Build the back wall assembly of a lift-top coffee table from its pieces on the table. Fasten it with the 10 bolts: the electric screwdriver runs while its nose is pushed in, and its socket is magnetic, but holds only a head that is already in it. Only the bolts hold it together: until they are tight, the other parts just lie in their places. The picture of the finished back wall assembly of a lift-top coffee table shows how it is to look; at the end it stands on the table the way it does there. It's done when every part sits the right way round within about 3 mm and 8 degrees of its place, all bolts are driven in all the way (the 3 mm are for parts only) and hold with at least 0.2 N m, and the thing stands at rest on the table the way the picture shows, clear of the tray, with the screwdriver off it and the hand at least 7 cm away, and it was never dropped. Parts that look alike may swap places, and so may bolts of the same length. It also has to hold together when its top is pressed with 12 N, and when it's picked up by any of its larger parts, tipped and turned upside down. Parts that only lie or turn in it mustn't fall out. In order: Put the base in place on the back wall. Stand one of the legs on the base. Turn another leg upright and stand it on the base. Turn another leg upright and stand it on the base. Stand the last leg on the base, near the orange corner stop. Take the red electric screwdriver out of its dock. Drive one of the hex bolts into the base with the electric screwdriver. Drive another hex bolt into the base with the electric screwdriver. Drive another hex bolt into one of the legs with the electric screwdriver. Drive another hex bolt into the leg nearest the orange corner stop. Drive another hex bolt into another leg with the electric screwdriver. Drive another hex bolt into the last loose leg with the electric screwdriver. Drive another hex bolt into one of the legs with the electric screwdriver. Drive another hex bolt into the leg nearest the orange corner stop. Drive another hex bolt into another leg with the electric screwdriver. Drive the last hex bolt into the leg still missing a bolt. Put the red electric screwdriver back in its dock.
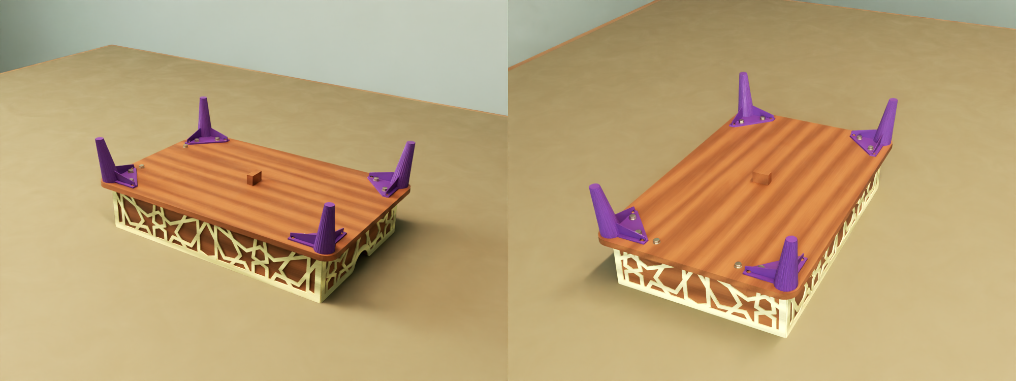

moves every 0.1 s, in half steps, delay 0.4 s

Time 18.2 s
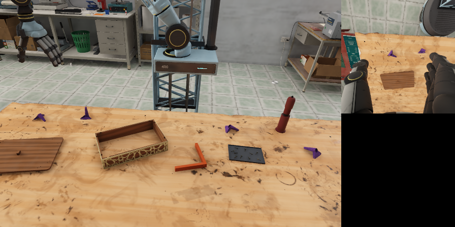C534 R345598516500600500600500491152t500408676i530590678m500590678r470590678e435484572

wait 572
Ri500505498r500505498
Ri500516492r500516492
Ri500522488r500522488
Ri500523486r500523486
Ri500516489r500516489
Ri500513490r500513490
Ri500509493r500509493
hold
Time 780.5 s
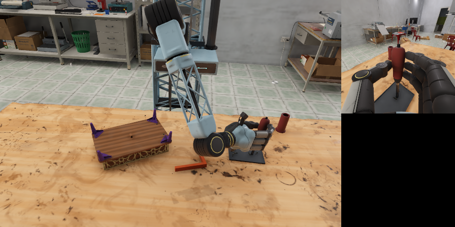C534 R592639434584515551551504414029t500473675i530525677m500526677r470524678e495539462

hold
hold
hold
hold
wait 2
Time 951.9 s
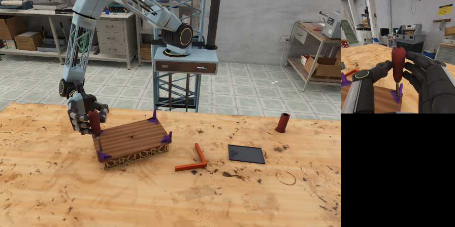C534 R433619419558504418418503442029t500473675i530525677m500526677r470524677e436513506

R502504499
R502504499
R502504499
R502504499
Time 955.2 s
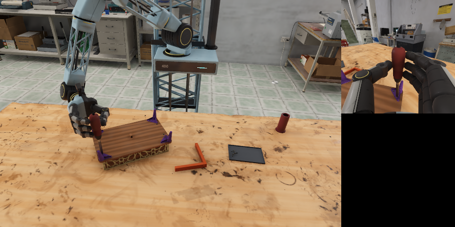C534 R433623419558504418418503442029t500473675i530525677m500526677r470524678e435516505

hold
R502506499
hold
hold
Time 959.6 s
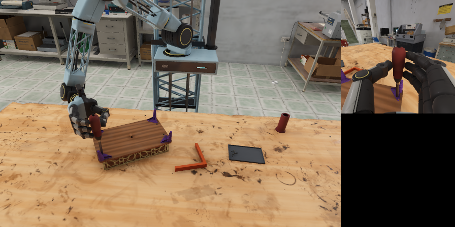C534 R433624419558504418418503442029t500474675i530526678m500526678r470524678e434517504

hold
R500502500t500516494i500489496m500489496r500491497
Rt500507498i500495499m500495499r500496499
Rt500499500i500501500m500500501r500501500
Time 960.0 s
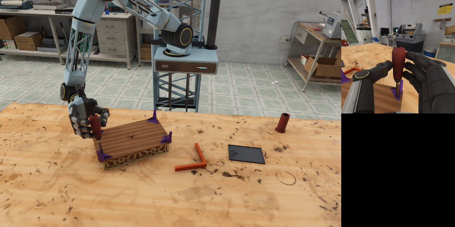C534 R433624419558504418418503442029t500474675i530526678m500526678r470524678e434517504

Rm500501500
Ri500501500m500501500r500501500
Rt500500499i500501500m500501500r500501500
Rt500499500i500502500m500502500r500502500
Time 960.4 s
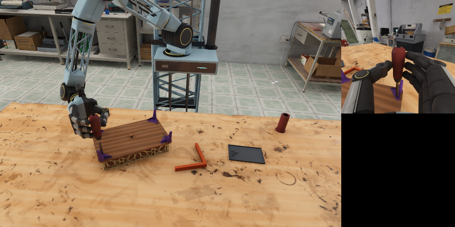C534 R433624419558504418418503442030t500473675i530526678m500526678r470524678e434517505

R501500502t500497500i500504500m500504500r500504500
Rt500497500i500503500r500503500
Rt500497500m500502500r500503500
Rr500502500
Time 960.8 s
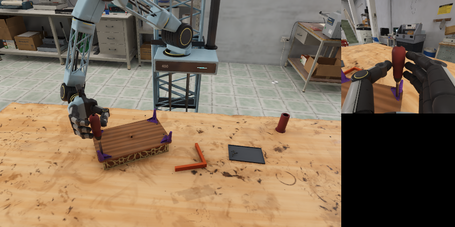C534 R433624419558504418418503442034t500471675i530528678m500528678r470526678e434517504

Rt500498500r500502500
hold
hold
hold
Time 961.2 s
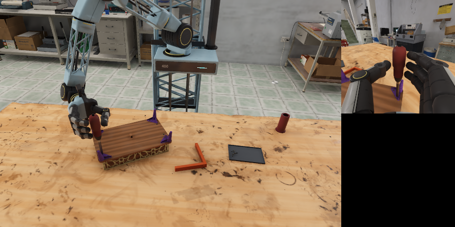C534 R433624420558504418418503443040t500468675i530531678m500531678r470529678e434517505

hold
hold
hold
hold
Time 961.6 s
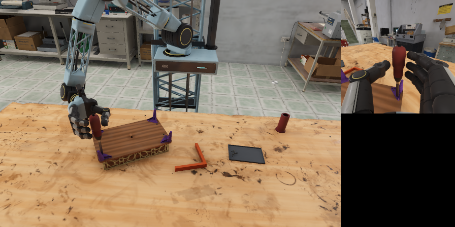C534 R433624420558504418418503442041t500467675i530531678m500531678r470531678e434517505

hold
hold
hold
hold
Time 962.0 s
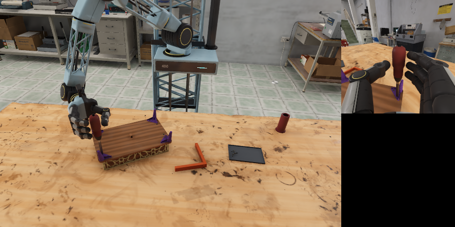C534 R433624420558504418418503442041t500467675i530531678m500531678r470531678e434517505

hold
hold
R501500497497500499500
R502502495492498497500
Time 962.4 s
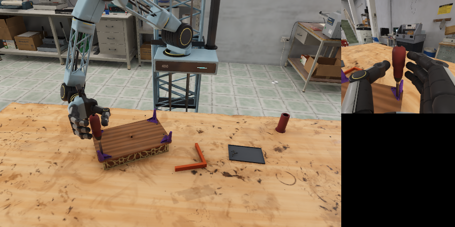C534 R433624420558504418418503442041t500467675i530531678m500531678r470531678e434517505

R502502495490498498500
R501502497
hold
R502500499
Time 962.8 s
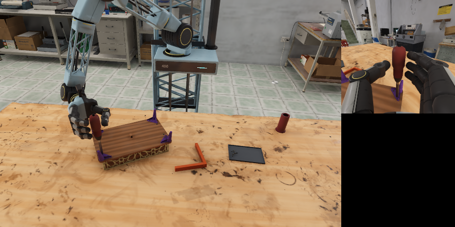C534 R433624419558503418418503442041t500467675i530531678m500531678r470531678e434517504

Rt500501500i500499500m500498500r500499500
Rt500504500i500495500m500494500r500495500
Rt500508500i500492500m500491500r500492500
Rt500510501i500489500m500489500r500489500
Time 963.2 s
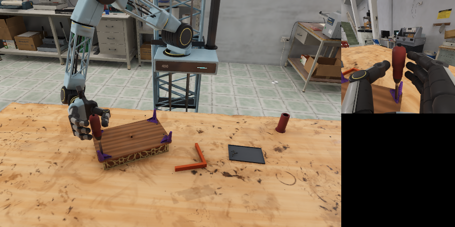C534 R433624419558499419419501442041t500467675i530531678m500531678r470531678e432520504

Rt500506501i500495500m500494500r500495500
Rt500498500i500501500m500500499r500495500
Rt500507497i500497498m500496498r500499499
Rt500516494i500492497m500491497r500494498
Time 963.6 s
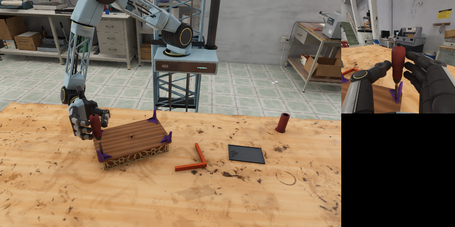C534 R433624419558499419419501442032t500471676i530526678m500526678r470526678e432520504

Rt500524491i500488496m500487496r500491496
Rt500524491i500487496m500486496r500489496
hold
hold
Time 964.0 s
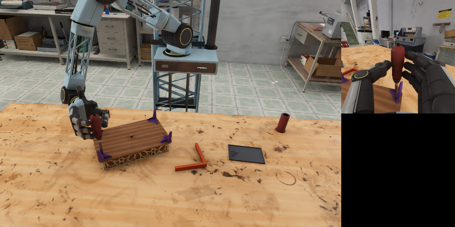C534 R433624419558499419419501442031t500470676i530525678m500525678r470522678e432520504

hold
hold
hold
hold
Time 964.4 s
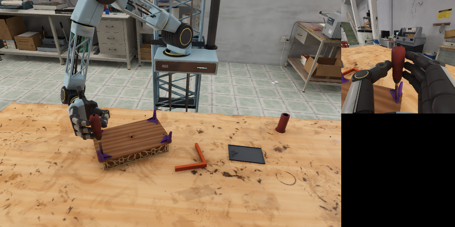C534 R433624419558499419419501442029t500472676i530524678m500524678r470522678e432520504

hold
hold
hold
hold
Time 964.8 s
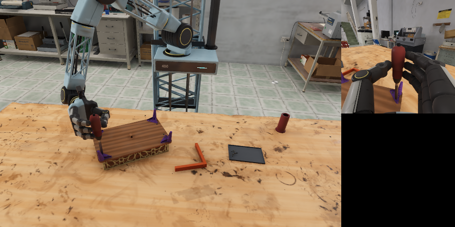C534 R433624419558499419419501442029t500472676i530524678m500524678r470522678e432520504

hold
hold
hold
hold
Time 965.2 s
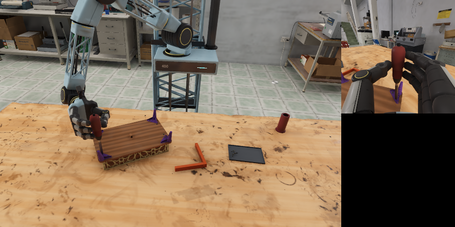C534 R433624419558499419419501442029t500472676i530524678m500524678r470522678e432520504

hold
hold
hold
R500502500
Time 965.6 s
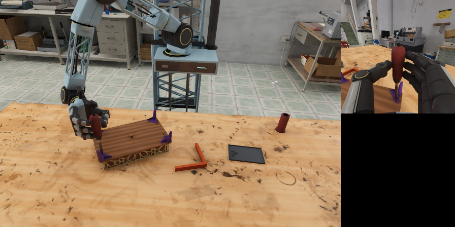C534 R433624419558499419419501442029t500472676i530524678m500524678r470522678e432520504

R500504500
R502506499
hold
R500506500
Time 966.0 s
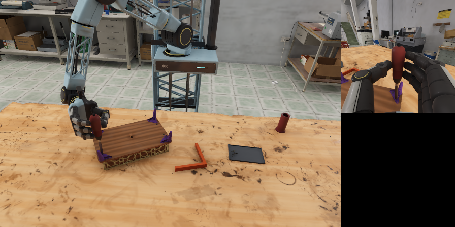C534 R433624419558499419419501442029t500472676i530524678m500524678r470522678e432520504

hold
hold
hold
hold
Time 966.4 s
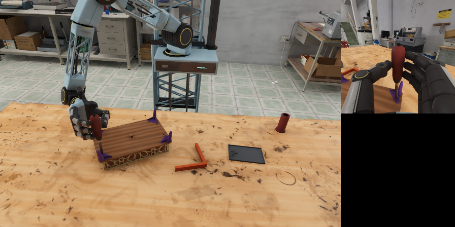C534 R433625418558499419419501442029t500472676i530524678m500524678r470522678e432520504

hold
hold
R502504499
hold
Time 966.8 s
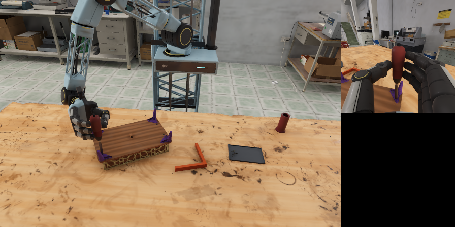C534 R433625419558499419419501442029t500472676i530524678m500524678r470522678e432521504

R500506500
hold
hold
hold
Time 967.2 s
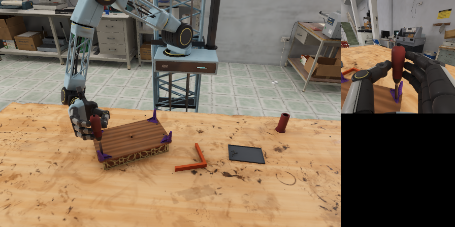C534 R433625418558499419419501442029t500472676i530524678m500524678r470522678e432521504

hold
hold
R500506500
hold
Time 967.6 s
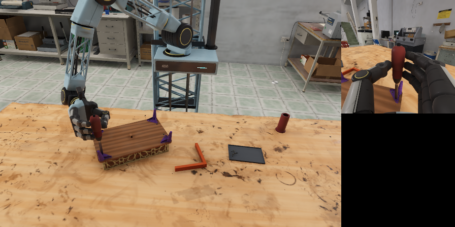C534 R433625419558499419419501442029t500472676i530524678m500524678r470522678e432521504

hold
hold
hold
hold
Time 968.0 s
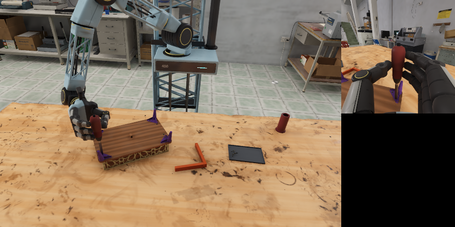C534 R433625419558499419419501442029t500472676i530524678m500524678r470522678e432521504

R500506500
hold
hold
hold
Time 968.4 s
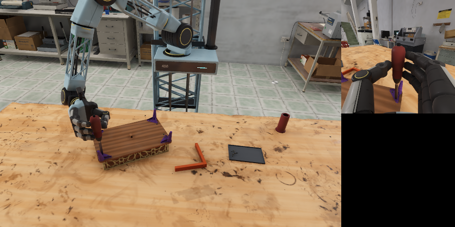C534 R433625418558499419419501442029t500472676i530524678m500524678r470522678e432521503

hold
Ri500486496
Rt500520493m500484495r500488496
Rt500521493m500485495
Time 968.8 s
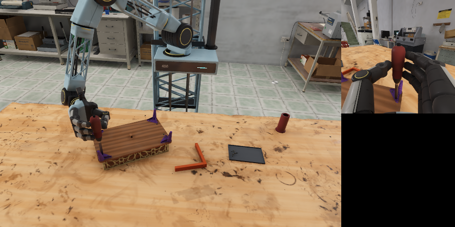C534 R433626418558499419419501442029t500472676i530524678m500524678r470522678e432521503

hold
Rt500522492
hold
hold
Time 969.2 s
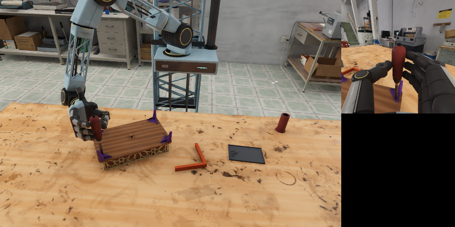C534 R433626418559499419419501441029t500473675i530525679m500525679r470522678e432521503

hold
hold
R500502500500500500500
R503500501498500501500
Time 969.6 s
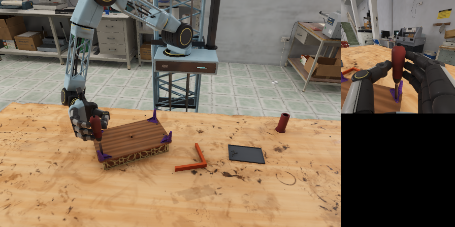C534 R433626418558499419419501442029t500472675i530525678m500525679r470522678e432521503

R507500505495500507500
R514500509490500515500
R520502512486500521500
R524504517485500524500
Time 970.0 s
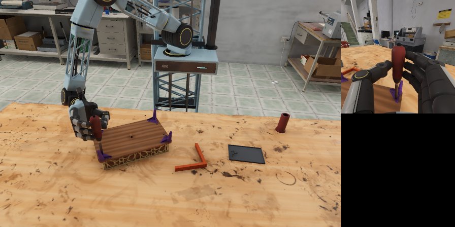C534 R433626418558499419419501442029t500472675i530525678m500525679r470522678e432521503

R526504520483500524500
R526506520482500525500
R525510518483500524500
R524510517484498522500i500486495
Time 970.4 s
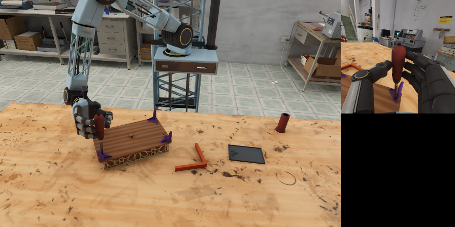C534 R436625420559499419419488442029t500472676i530525679m500524678r470521678e432520504

R521508514487498518500e509500491
R515508510491500514500
R508506507496500509500
R505502504497500504500
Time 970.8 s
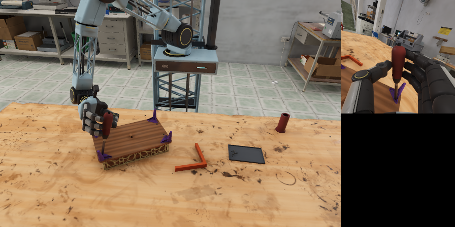C534 R442627424559499419423469445029t500472676i530525679m500524678r470521678e434519504

R502498504
R504492503
R505484504
R509480504
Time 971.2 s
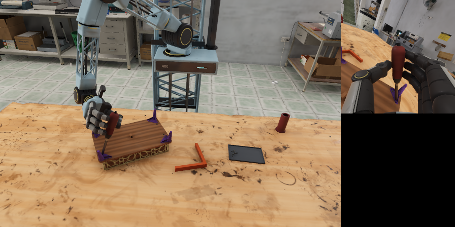C534 R444628426559500419426459446029t500472676i530524678m500524678r470521678e435518503

R509480504
R506482503
R504488503
R501494502
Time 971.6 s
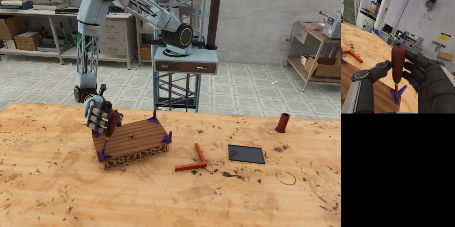C534 R445626427559500419426459446029t500472676i530524678m500524678r470522678e436517503

hold
R500498500
hold
hold
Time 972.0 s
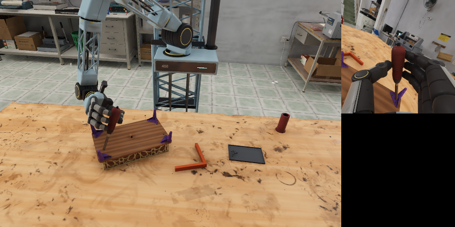C534 R446623428559500419426459446029t500472676i530524678m500524678r470522678e437514505

hold
hold
hold
hold
hold
hold
hold
hold
Rt500522492
hold
hold
Rm500487496
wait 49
Rr500489496
hold
hold
hold
hold
hold
hold
hold
hold
hold
hold
hold
hold
hold
hold
hold
hold
hold
hold
hold
hold
hold
hold
hold
hold
hold
hold
hold
hold
hold
hold
hold
hold
hold
Rt500522493
hold
hold
hold
Rt500523492
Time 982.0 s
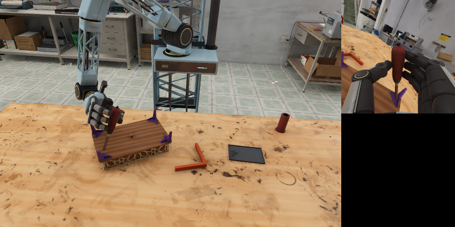C534 R446623428559499419426459446029t500472676i530524678m500524678r470521678e437514505

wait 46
Rt500523491
hold
hold
Rr500490497
hold
hold
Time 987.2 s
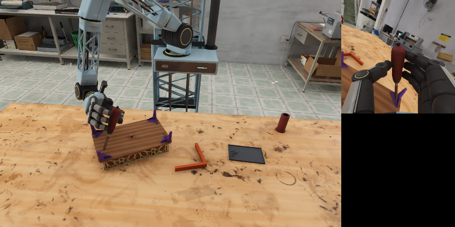C534 R446623428559499419426459446029t500471676i530524678m500524678r470521677e437514505

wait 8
R503494501
R508488503
R525480505503494501500
R544474506505484502500
R567472508507474501500
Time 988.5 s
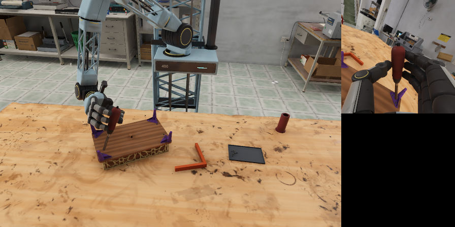C534 R446623428559499419426459446029t500472676i530524678m500524678r470521678e437514505

R588478508510468502500
R602484505512464501500e552474479
R611488505513460500500
R613492504513458500500i500488496
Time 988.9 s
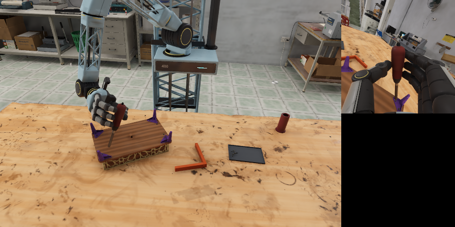C534 R453619429564502423430460440029t500472676i530524678m500524678r470521678e440510505

R610494503513460502500
R612496502513460502500
R615498500514460502500e558498465
R614502499513460500500
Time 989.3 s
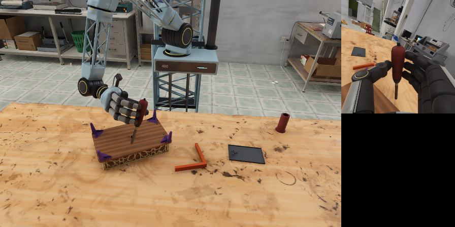C534 R474616430582507443448466422029t500472676i530524678m500524678r470521678e450505502

R613504500512462501500
R613506500512462501500
R613508500512462501500e561516457
R614512499513462502500
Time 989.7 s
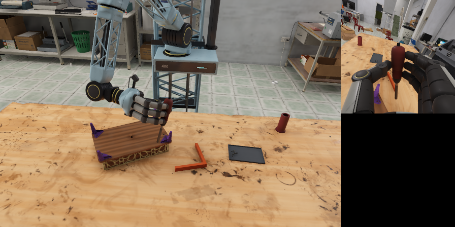C534 R497616431594513468472474408029t500472676i530524678m500524678r470521678e460503496

R613512500513464502500
R613514500512464501500
R610518499512464501500e564538450
R613520495512464501500
